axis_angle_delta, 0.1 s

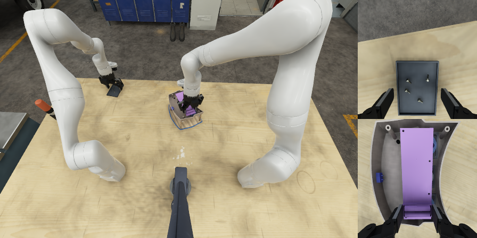R 379 -35 130, 0 0 -100, 41 -91 0, 53. L 601 473 25, 0 0 -100, -17 -99 0, 85. Camera -93 3 810, 51 2 -86, 5 -100 0

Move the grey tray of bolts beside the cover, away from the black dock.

right position: 0.0 0.0 -0.1; gripper: 4.0
left position: 0.0 0.0 -0.8
